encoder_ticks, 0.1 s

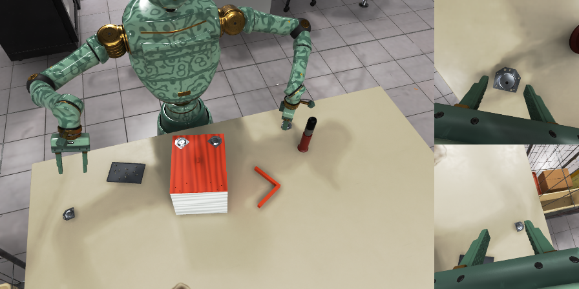R joints 77 68 -51 106 97 -116 -115, 549 -446 294, 45 -26 -85, -3 -96 28, 62. L joints 27 78 -44 110 94 -85 -71, 371 430 26, 0 0 -100, 81 -59 0, 64. Torso joints 292. Base. Camera 1223 -128 1219, -56 14 -82, 27 96 -2
2922,2818,1471,3249,3151,730,736,62,2361,2933,1551,3303,3120,1081,1238,64,292,0,0,2048

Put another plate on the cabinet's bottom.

2922,2818,1471,3249,3150,730,735,62,2351,2920,1546,3291,3098,1097,1232,64,292,0,0,2048
